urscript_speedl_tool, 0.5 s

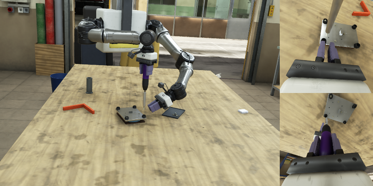R 53 358 1464, 1 100 0, -76 1 65, 32. L 97 558 1482, -82 49 -31, -35 -1 94, 13. Base. Camera 633, 2 31 95, 100 -6 0

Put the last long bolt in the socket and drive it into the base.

speedl(in_tool([0.058, 0.036, 0.030, -0.01, 0.00, -1.51]), a=5) # right
rq_move(255) # right
speedl(in_tool([0.000, 0.000, 0.000, 0.00, 0.00, 0.00]), a=5) # left
rq_move(221) # left
set_base([0.000, 0.000, 0.000])
